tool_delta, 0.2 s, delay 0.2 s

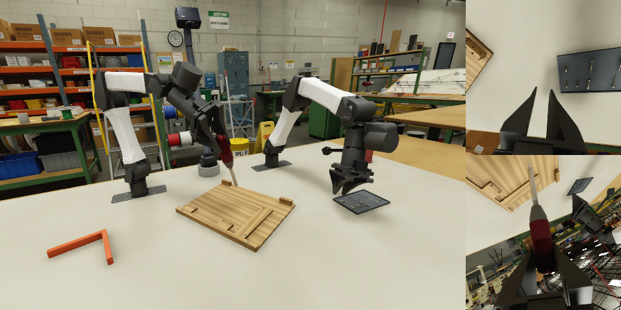R -36 171 571, 72 58 -39, 65 -36 67, 35. L 314 339 587, -12 98 -18, 99 12 -1, 24. Camera 1161, -2 33 94, 100 5 0

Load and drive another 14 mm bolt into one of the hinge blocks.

R541451438531492493490 L512564513484517478500
